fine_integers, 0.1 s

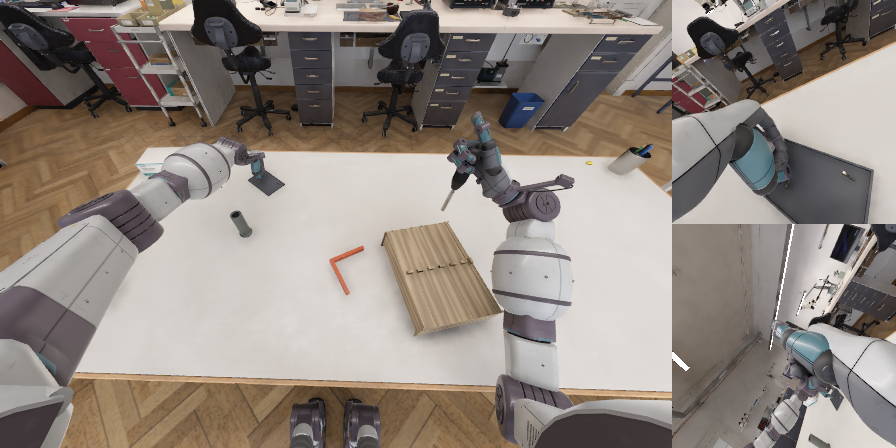R 605 -249 389, -17 95 27, 98 13 15, 0, tips 86 116 98, 31 46 90, 7 37 75. L 953 361 6, 1 -9 -100, -99 -14 0, 0, tips 24 -50 133, 28 -66 135, 9 -56 78. Base. Camera 165 1 716, 59 1 -81, 2 -100 0
60451,-24893,38931,-8251,-11580,-13087,0,8635,11613,9795,3090,4560,9018,685,3705,7501,95347,36111,595,23305,-20149,1042,0,2436,-5031,13288,2820,-6624,13496,899,-5577,7840,0,0,0

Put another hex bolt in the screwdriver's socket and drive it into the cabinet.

60354,-24867,38962,-8293,-11656,-13062,0,8304,11842,9867,3119,4607,8468,773,4096,7252,95068,35720,2094,23212,-20434,1048,0,2510,-5362,13128,2873,-6352,13353,902,-5580,7830,-1,-16,-3
